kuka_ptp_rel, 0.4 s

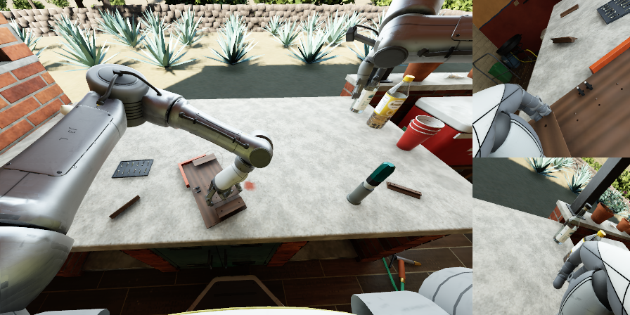R joints 110 87 -98 118 75 -84 93, 622 -414 317, 0 0 -100, 76 -65 0, 30, tips 14 19 123, 16 83 123, 7 47 80, -11 44 71. L joints 95 23 -93 113 114 -97 -139, 439 22 40, -1 1 -100, 44 -90 -1, 99, tips 9 7 134, 26 -108 136, 7 -108 137, -11 -47 60. Torso joints 604. Base. Camera 136 -6 544, 69 -3 -72, -4 -100 0

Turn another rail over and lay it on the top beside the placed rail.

R: GRIP(30.0)
L: PTP_REL {A1 -0.26, A2 0.29, A3 -0.42, A4 0.67, A5 -0.85, A6 1.31, A7 0.94}
L: GRIP(83.9)
L: SET_thumb({thumb_x 1.0, thumb_y -0.1, thumb_z 0.0})
